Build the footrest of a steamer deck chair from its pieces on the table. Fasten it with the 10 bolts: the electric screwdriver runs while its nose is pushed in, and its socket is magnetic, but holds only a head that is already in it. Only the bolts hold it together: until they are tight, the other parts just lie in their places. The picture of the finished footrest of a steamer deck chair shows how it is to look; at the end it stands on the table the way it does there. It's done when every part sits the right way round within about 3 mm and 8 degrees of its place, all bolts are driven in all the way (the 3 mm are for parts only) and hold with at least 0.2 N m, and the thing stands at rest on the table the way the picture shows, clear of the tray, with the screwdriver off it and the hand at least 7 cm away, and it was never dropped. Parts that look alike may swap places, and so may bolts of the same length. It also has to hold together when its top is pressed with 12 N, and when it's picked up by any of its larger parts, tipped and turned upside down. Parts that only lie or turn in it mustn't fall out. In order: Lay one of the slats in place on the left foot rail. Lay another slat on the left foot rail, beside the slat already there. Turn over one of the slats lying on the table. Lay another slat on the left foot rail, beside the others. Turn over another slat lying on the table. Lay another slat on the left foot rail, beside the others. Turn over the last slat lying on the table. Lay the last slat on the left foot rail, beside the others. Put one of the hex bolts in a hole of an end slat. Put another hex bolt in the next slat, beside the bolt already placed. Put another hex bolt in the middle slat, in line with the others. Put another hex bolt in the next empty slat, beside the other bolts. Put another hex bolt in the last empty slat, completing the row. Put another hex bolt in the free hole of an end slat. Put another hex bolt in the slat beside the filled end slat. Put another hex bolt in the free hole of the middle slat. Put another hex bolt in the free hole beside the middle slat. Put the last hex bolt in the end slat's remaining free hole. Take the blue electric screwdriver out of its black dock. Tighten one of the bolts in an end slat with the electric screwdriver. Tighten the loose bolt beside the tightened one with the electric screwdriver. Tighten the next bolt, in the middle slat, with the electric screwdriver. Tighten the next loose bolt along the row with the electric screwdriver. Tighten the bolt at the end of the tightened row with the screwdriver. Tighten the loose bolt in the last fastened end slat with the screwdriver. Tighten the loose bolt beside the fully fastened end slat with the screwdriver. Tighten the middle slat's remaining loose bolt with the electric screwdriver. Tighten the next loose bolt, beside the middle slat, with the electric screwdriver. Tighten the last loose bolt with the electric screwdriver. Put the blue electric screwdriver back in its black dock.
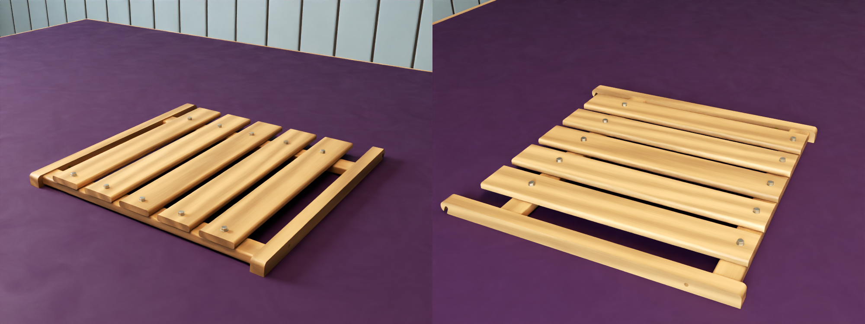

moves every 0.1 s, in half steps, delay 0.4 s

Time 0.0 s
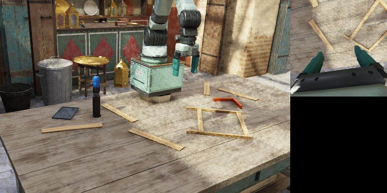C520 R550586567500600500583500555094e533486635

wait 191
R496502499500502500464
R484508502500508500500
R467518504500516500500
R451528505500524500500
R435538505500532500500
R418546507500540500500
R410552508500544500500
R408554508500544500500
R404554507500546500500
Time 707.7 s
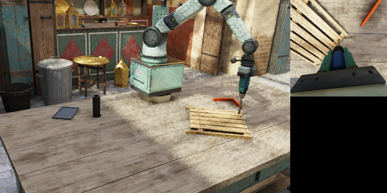C520 R637621622500600500570500572033e585506650

hold
hold
hold
hold
hold
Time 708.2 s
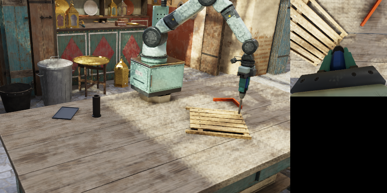C520 R637621622500600500570500572033e585506650

R496504497502500498500
R491496493507500495500
R484494486512500489500
R476500481518500484500
R473504474523500481500
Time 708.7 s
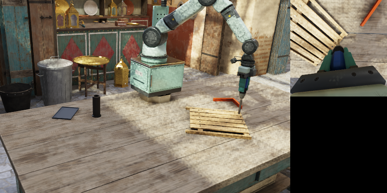C520 R637621622500600500570500572033e585506650

R472508472523500479500
R473508474523500479500
R475510476521500481500
R482504481516500488500
R487498488509500493500
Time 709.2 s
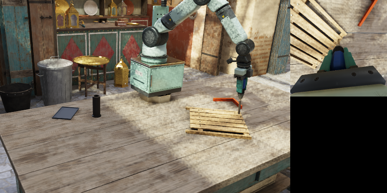C520 R633620618513598512568482571033e575504638

R499484492500500500500
R509472495491500509500
R519468493484500516500
R525474481479500521500
R525482477477500523500
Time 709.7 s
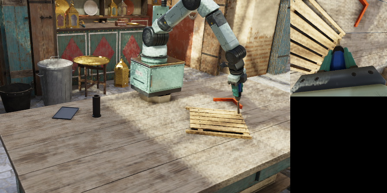C520 R628622613527592528564461566032e562508622

R525488483477500521500
R523494493479500519500
R522496499481500518500
R516498500486500512500
R508496499491500507500
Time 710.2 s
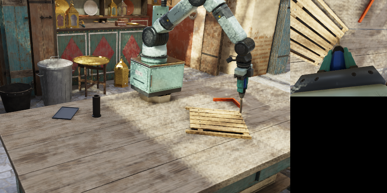C520 R632616609513598515568480570032e572505633

R504498501
hold
hold
hold
hold
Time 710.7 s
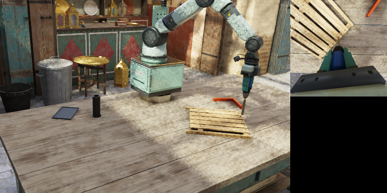C520 R637615608500600500570500572032e581507642

hold
hold
hold
hold
hold
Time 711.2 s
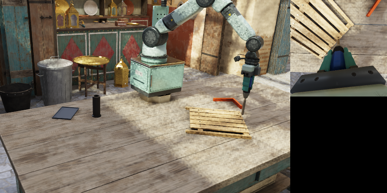C520 R637615608500600500570500572032e582507643

hold
hold
R498502502
R491512509
R488518511
R493516507
R498512502
R500512502
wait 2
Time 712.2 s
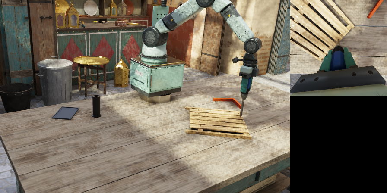C520 R635618610500600500570500572032e582507643

R500508500
hold
R498508500
R498508500
hold
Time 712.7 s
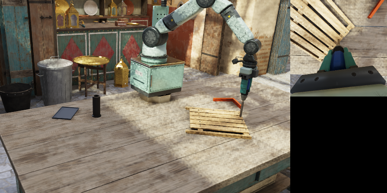C520 R635619610500600500570500572032e582508643

R500508500
hold
R500510500
hold
hold
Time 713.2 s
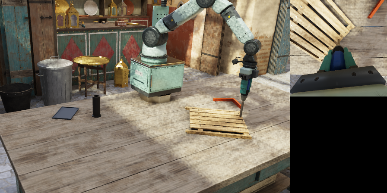C520 R635619610500600500570500572032e582508642

hold
hold
R498508500
hold
R498510500
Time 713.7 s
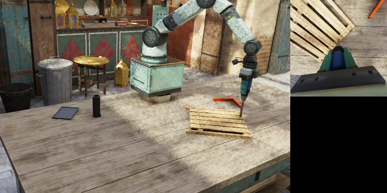C520 R635620610500600500570500572032e583508642

hold
hold
hold
hold
hold
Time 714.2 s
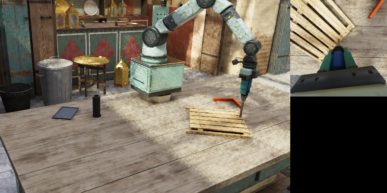C520 R635620610500600500570500572032e583508642

hold
hold
hold
R500510500
hold
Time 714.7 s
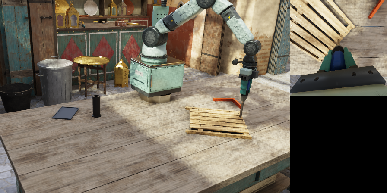C520 R635620610500600500570500572032e583508642

hold
hold
hold
hold
hold
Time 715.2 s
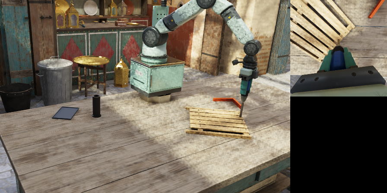C520 R635620610500600500570500572032e583508642

hold
hold
R498510500
hold
hold
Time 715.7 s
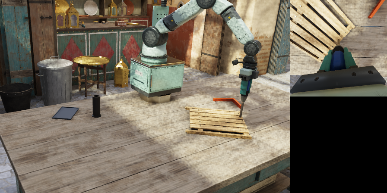C520 R635620610500600500570500572032e583509642

hold
hold
hold
hold
hold
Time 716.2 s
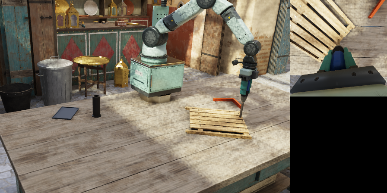C520 R635621610500600500570500572032e583509642

hold
hold
R500510500
hold
hold
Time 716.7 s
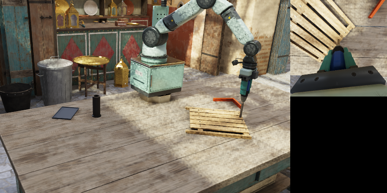C520 R635621610500600500570500572032e583509642

R498508502
hold
R498510500
hold
hold
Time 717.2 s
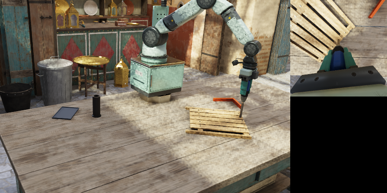C520 R635621610500600500570500572032e583509642

hold
hold
hold
hold
hold
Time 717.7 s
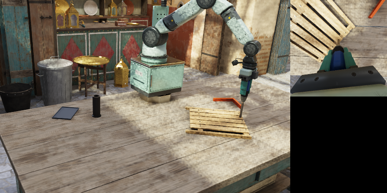C520 R635621610500600500570500572032e583509642

hold
R496504499502500498500
R492496497505500495500
R485496490510500489500
R478500483518500484500
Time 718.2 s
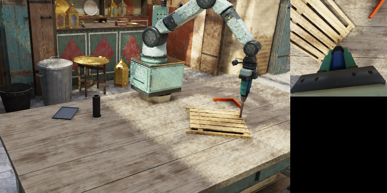C520 R635621610500600500570500572032e583509642

R473504476523500481500
R471506474525500479500
R471508474523500481500
R473510476523500481500
R480506481518500486500
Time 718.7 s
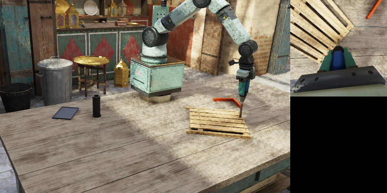C520 R632620607510599510569486571032e577507636

R488498486511500491500
R497486492502498500500
R507474495491498509500
R519470493484500516500
R525472481479500521500
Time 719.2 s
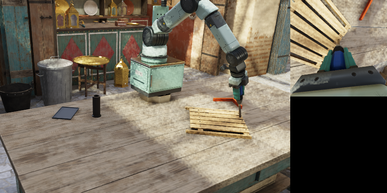C520 R626622601528592528564461566032e561511618

R526480475477500523500
R529486482475500523500
R525492491477500519500
R520496499482500516500
R514498500486502512500
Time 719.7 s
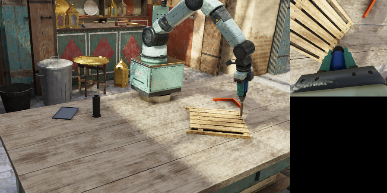C520 R629616598516597517567476570032e567509624

R510498499493500509500
R504498499495500503500
hold
hold
hold
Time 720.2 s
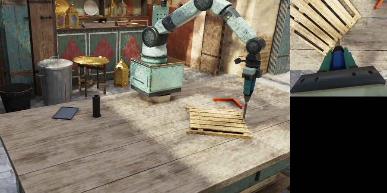C520 R635615596501600501570499572032e579510635

hold
R502496500
hold
R500498500
hold
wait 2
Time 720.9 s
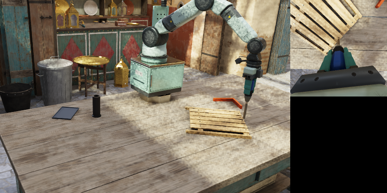C520 R635615596500600500570500572032e580511636

R499502504
R495510509
R492516513
R495516509
R500512502
R500512500
R500512500
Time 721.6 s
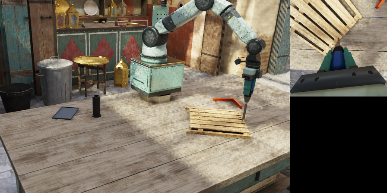C520 R634617597500600500570500572032e580511636

hold
hold
R500508500
hold
R500510500
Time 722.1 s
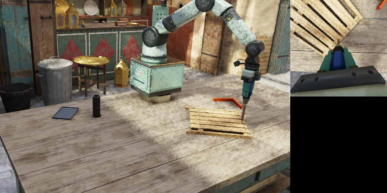C520 R634619598500600500570500572032e581511636

hold
hold
R500510500
hold
hold
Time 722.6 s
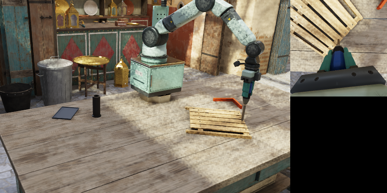C520 R634619598500600500570500572032e581512636

hold
R500510500
hold
hold
R500510500
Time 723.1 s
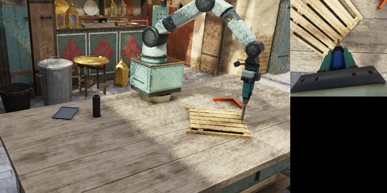C520 R634620598500600500570500572032e581512636

hold
hold
hold
R500510500
hold
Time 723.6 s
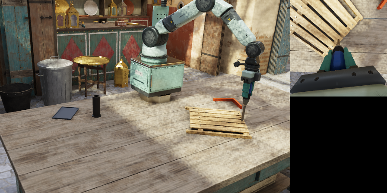C520 R634620598499600500570500572032e581512636

hold
R500510500
hold
hold
R500510500
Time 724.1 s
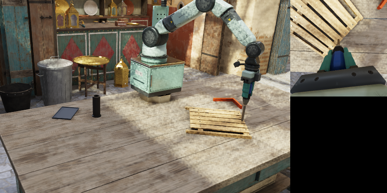C520 R634620598499600500570500572032e581512636

hold
hold
R500510500
hold
hold
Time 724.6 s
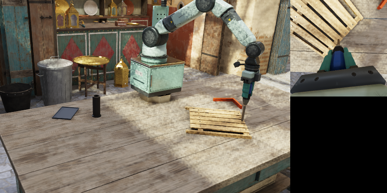C520 R634620598499600500570500572032e581512636

R500510500
hold
hold
R500510500
hold
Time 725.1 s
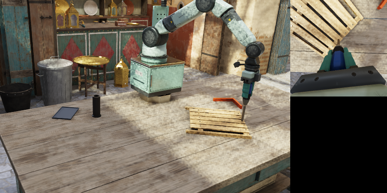C520 R634620598499600500570500572032e581512635

hold
hold
R500510500
hold
hold
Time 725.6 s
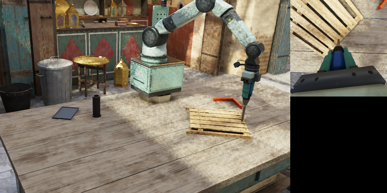C520 R634621598499600500570500572032e581512635

hold
R500510500
hold
hold
hold
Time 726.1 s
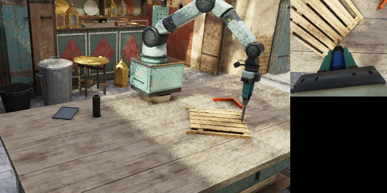C520 R634621598499600500570500572032e581512635

R500510500
hold
hold
hold
hold
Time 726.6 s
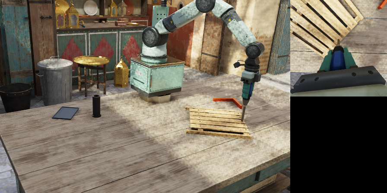C520 R634621598499600500570500572032e582512635

R500510500
hold
hold
hold
hold
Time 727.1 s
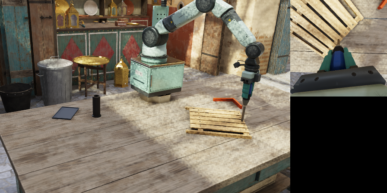C520 R634621598499600500570500572032e581512635

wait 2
R496506499502500498500
R490498497505500495500
R483496492510500489500
R478502483516500486500
R473506476523500481500
R470508472525500479500
R471510474523500479500
R475510476523500481500
R478508481518500486500
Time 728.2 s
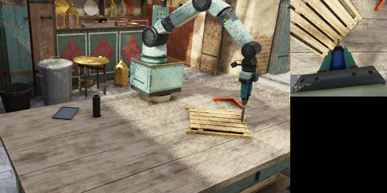C520 R631620596507600506569490572032e576511630

R486500488511500491500
R495488493504498499500
R507472495495498509500
R519468493484500516500
R525472481477500521500
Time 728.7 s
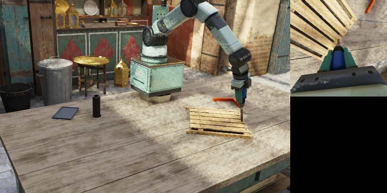C520 R625622589527593526564462567032e560516614

R526480475477500521500
R529488482477500521500
R528492490479500521500
R523496497481500518500
R516496500486500512500
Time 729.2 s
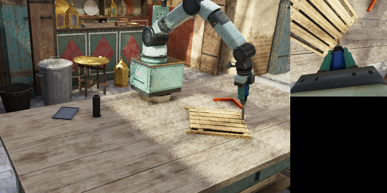C520 R627617587518596519567473569032e565514619

R512496502491500507500
R506498501495500503500
R500500500498500502500
hold
hold
